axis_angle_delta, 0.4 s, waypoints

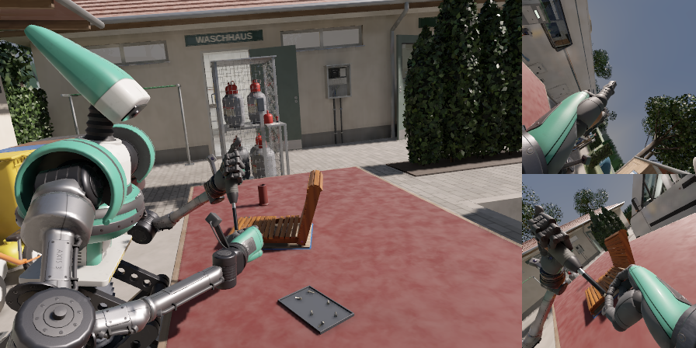R 387 -37 116, -29 93 -24, 93 32 14, 0, tips 18 41 106, 19 53 108, 6 45 62, -10 43 56, -22 42 51. L 369 -2 321, -34 -79 51, -94 26 -22, 0, tips 67 -95 79, 22 -47 81, 5 -44 79, -11 -38 76, -29 -44 76. Base. Camera 361 -936 481, 11 97 -22, 99 -14 -9

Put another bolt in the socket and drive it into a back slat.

right position: 0.3 0.2 0.2; rotation: 0.85 0.50 -0.18 0.2; thumb: 0.2 1.8 -1.2; index: 0.4 -1.5 -1.1; middle: 0.0 0.0 0.1; ring: 0.0 0.0 0.0; little: 0.1 0.0 0.0
left position: 0.0 -0.1 0.0; rotation: 0.93 -0.36 0.04 0.7; gripper: 0.0; thumb: -0.2 -0.1 0.0; index: 0.0 -0.1 -0.2; middle: 0.0 0.0 -0.4; ring: 0.0 0.0 -0.4; little: 0.0 0.0 -0.1
base: 0.0 0.0 0.0
